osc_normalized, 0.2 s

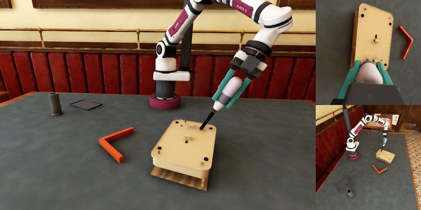R 411 173 171, 10 -47 -87, -27 -86 44, 33. Camera 898 12 334, -93 -5 -35, -6 100 1

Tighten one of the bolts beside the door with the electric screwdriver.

[0.005, 0.020, -0.009, -0.031, 0.010, -0.002, 1.00]
